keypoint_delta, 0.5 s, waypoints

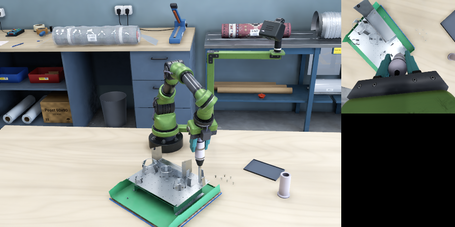R 77 674 1147, -10 95 31, 95 0 30, 38. Camera 907, -2 42 91, 100 4 0

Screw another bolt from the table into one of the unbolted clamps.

R501506499507500504489500500
